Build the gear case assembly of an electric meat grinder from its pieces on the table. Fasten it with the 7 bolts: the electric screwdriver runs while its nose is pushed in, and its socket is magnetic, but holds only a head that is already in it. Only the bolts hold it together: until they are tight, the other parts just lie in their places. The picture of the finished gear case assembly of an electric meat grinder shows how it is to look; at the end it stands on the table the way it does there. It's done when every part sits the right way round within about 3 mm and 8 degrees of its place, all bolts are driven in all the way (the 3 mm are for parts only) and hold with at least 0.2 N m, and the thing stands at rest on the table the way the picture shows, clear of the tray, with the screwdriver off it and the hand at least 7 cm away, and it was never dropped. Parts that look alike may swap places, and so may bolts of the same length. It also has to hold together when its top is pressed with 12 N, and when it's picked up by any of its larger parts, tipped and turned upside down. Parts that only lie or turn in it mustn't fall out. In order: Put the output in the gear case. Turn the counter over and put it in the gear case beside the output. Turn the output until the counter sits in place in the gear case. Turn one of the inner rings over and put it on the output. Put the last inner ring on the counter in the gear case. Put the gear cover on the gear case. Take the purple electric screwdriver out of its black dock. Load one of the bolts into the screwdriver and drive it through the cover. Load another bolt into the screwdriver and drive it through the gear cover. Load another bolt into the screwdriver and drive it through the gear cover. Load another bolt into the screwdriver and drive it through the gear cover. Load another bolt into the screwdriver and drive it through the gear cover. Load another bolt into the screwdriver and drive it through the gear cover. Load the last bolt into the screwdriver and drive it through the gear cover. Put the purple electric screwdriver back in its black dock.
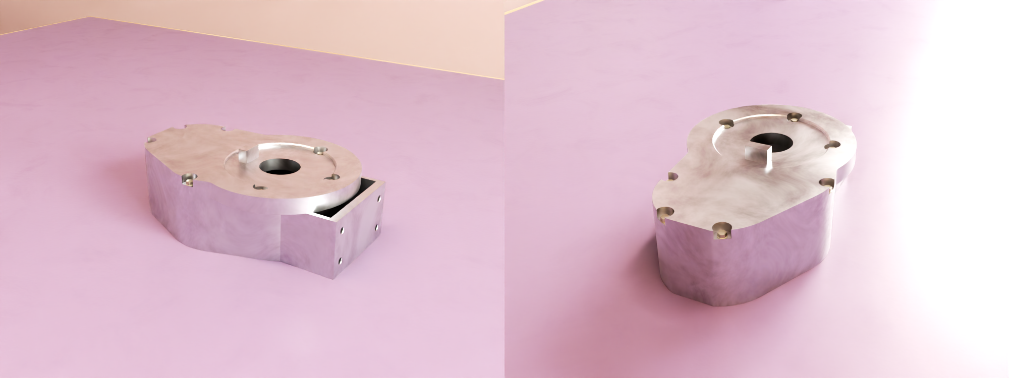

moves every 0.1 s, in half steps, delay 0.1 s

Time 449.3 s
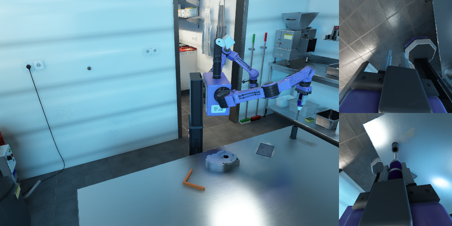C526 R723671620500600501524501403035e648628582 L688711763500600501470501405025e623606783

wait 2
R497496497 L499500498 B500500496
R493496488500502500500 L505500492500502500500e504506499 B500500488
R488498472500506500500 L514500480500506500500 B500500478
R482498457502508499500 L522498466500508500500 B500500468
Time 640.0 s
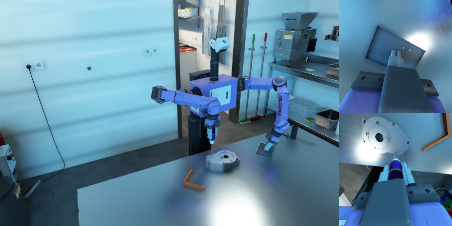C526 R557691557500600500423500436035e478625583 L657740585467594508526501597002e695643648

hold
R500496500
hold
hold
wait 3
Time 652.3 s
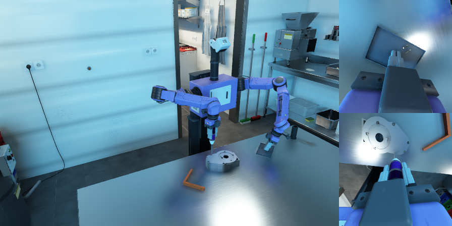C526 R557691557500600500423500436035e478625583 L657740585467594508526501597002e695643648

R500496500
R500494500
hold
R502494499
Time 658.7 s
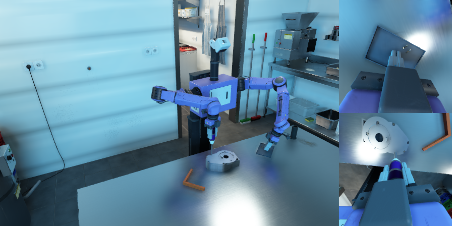C526 R557691557500600500423500436035e479625583 L657740585467594508526501597002e695643648

R499504503
hold
hold
hold
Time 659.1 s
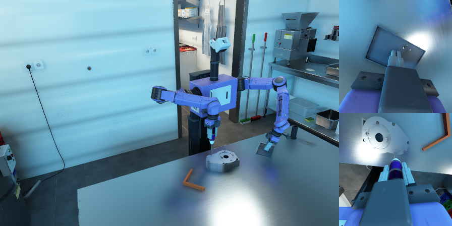C526 R557691557500600500423500436035e478625583 L657740585467594508526501597002e695643648

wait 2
R500500500
R500494500
R502486499
R507478495
R510474492
R511478490
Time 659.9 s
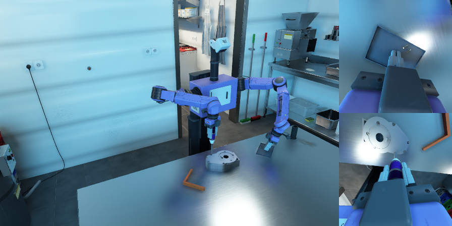C526 R558689556500600500423500436035e479623583 L657740585467594508526501597002e695643648

R507486491
hold
hold
R502498499
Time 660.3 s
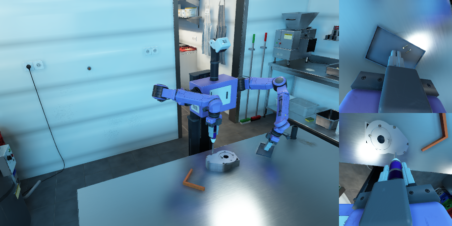C526 R559687555500600500423500436035e480622583 L657740585467594508526501597002e695643648

hold
hold
hold
hold
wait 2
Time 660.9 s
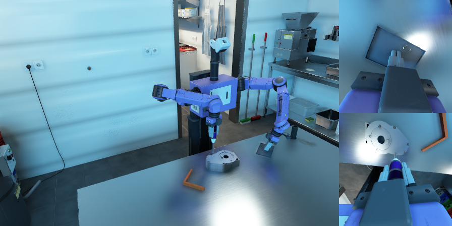C526 R559687555500600500423500436035e480622583 L657740585467594508526501597002e695643648

hold
hold
hold
hold
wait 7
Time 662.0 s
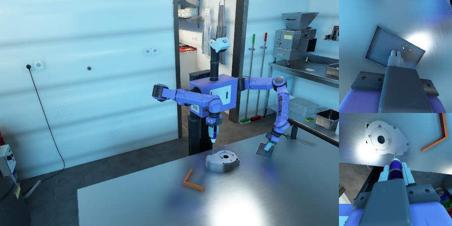C526 R559687555500600500423500436035e480622583 L657740585467594508526501597002e695643648

hold
R499498503
R496500506
R493504509
R491512510
R491516510
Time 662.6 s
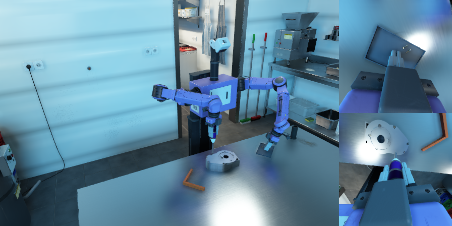C526 R558688556500600500423500436035e479623584 L657740585467594508526501597002e695643648

R494514506
R497510503
R500506500
hold
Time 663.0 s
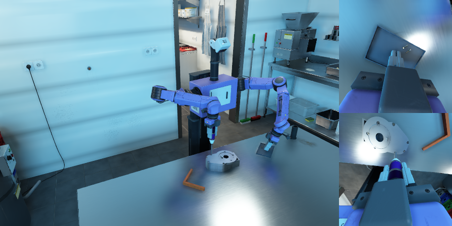C526 R557691557500600500423500436035e478625584 L657740585467594508526501597002e695643648

R502500499
R501500502
R499500504
hold
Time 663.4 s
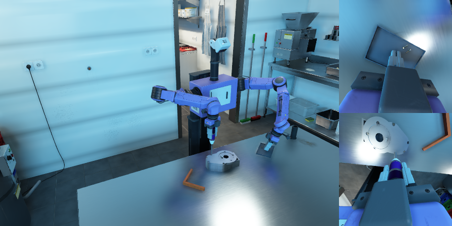C526 R557691557500600500423500436035e478625584 L657740585467594508526501597002e695643648

R498500501
R497500497
R501500496e501508496
R503502497
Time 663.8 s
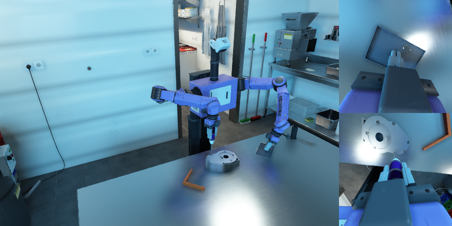C526 R557691557500600500423501436035e478625584 L657740585467594508526501597002e695643648

R504502501
R503502503
R502502506
R499502504
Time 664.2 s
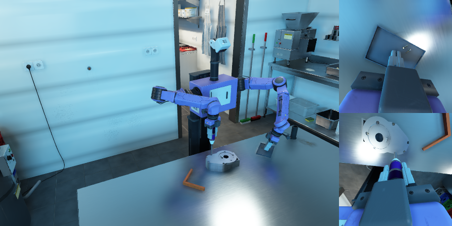C526 R557691557500600500423500436035e478625583 L657740585467594508526501596002e695643648

R498504501
R499506498
hold
hold
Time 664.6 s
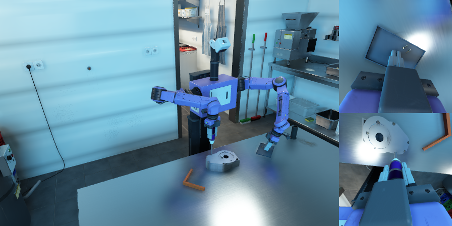C526 R557692557500600500423500436035e478626583 L657740585467594508526501596002e695643648

hold
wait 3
R499500498
R500496500
R500494500
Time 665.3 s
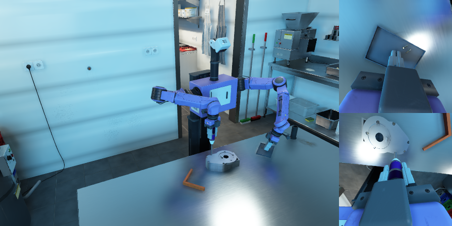C526 R557691557500600500423500436035e478626583 L657740585467594508526501597002e695643648

R500494500
hold
hold
hold
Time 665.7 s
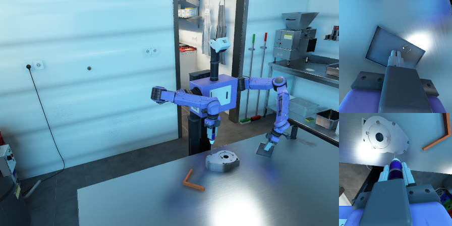C526 R557691557500600500423500436035e478626583 L657740585467594508526501597002e695643648

hold
hold
hold
R500498500
hold
